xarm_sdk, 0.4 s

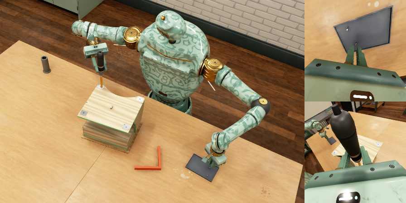R 483 -218 346, 58 68 -45, 76 -65 1, 31. L 499 432 36, -3 2 -100, -57 -82 0, 9. Camera 1436 442 1442, -61 -24 -75, -45 89 8
right.set_servo_cartesian([482.9, -218.1, 345.8, 179.3, -63.0, 50.4])
right.set_gripper_position(243)
left.set_servo_cartesian([499.4, 432.2, 35.9, -179.9, 2.2, -34.6])
left.set_gripper_position(73)

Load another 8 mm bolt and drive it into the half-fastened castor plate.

right.set_servo_cartesian([482.6, -217.8, 346.4, 179.3, -63.2, 50.4])
right.set_gripper_position(169)
left.set_servo_cartesian([499.8, 432.2, 34.3, -179.8, 2.1, -34.7])
left.set_gripper_position(75)
